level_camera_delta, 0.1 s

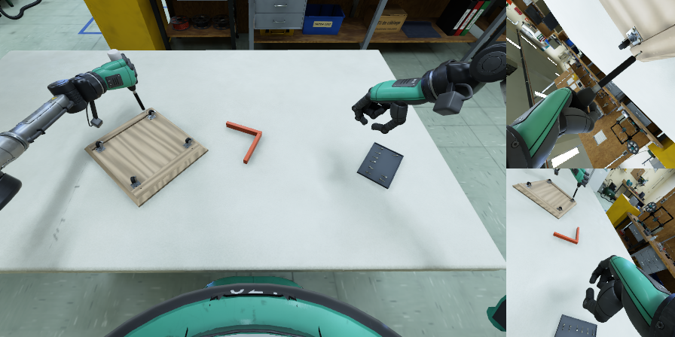R 270 370 357, 0 100 -1, -71 0 71, 2, tips 17 35 106, 18 59 108, 6 43 74, -10 40 66, -22 39 60. L -405 396 646, -26 10 96, -96 -15 -25, 0, tips 35 -64 102, 20 -38 68, 5 -36 68, -9 -32 64, -22 -31 61. Base. Head 0 52. Camera 562, 0 84 54, 100 0 0

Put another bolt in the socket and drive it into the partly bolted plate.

R500500500500500500499t500500500i499500500m500501500r500501499l500500500 L500500500500500500500t500498500i501491489m500491492r499491491l500491488 B500500500 E500500
